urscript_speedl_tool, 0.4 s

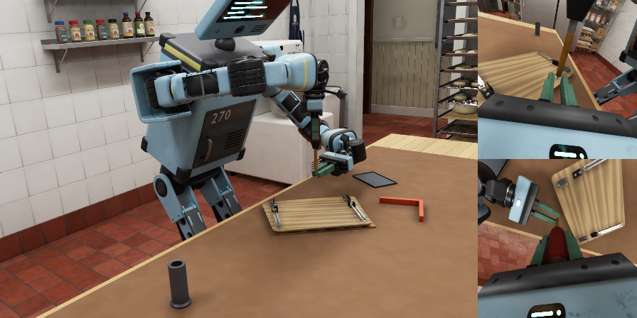R 229 363 1440, 1 100 1, -16 1 -99, 30. L 237 500 1447, -77 16 -62, -63 0 78, 13. Base. Camera 1352, -2 29 96, 100 6 0

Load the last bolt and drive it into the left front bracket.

speedl(in_tool([0.001, 0.000, -0.024, 0.00, 0.00, 0.00]), a=5) # right
rq_move(254) # right
speedl(in_tool([0.000, 0.000, 0.000, 0.00, 0.00, 0.00]), a=5) # left
rq_move(224) # left
set_base([0.000, 0.000, 0.000])
